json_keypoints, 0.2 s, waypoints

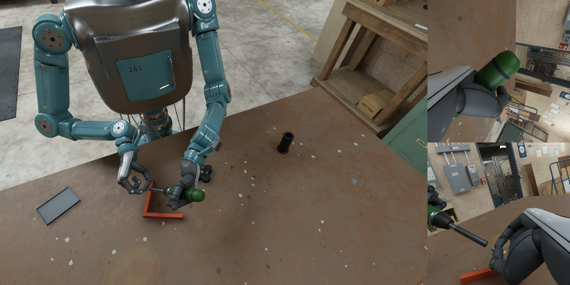R 534 -136 95, 77 45 -46, 58 -80 19, 0, tips 17 40 106, 19 52 108, 7 45 63. L 652 -104 227, 33 -85 42, -63 13 76, 0, tips 35 -64 102, 20 -38 67, 5 -38 66. Base. Camera 893 -102 744, -54 28 -79, 43 90 3
{"right": {"points": [441.7, -189.9, 150.2, 528.0, -128.5, 92.8, 539.5, -144.4, 96.6], "thumb": [16.9, 40.5, 105.8], "index": [19.0, 51.5, 108.4], "middle": [6.7, 45.3, 62.9]}, "left": {"points": [612.8, -2.2, 177.2, 645.6, -102.8, 234.8, 658.2, -105.4, 219.5], "thumb": [35.0, -64.1, 102.4], "index": [20.0, -37.8, 67.3], "middle": [5.5, -38.2, 65.6]}, "base": [0.0, 0.0, 0.000]}

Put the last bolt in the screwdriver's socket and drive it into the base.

{"right": {"points": [463.4, -215.7, 148.9, 526.4, -129.4, 93.3, 542.4, -143.3, 94.0], "thumb": [17.3, 45.4, 102.9], "index": [20.2, 45.9, 104.9], "middle": [6.7, 45.4, 62.8]}, "left": {"points": [613.4, -1.9, 178.6, 646.5, -102.7, 235.6, 659.1, -105.2, 220.2], "thumb": [34.4, -64.9, 102.1], "index": [21.8, -45.8, 58.3], "middle": [6.3, -48.0, 58.4]}, "base": [0.0, 0.6, 0.000]}
